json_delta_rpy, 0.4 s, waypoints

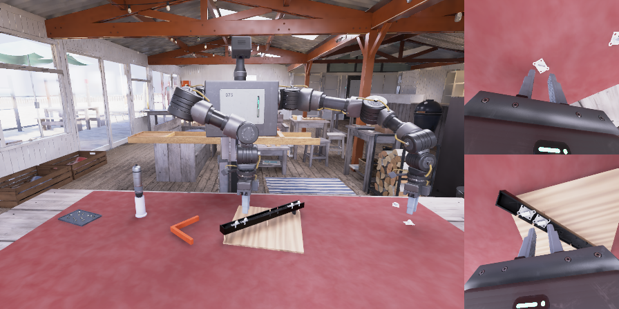R 498 -40 106, 0 0 -100, -95 32 0, 23. L 499 640 61, 0 1 -100, -54 84 1, 27. Base. Camera 1359 -188 527, -96 11 -24, 11 99 0

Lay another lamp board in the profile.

{"right": {"position": {"x": 0.0, "y": -0.2, "z": 0.0}}, "left": {"position": {"x": 0.4, "y": -0.1, "z": -40.0}}, "base": {"forward": 0.1, "left": 0.1, "turn_left": 0.0}}
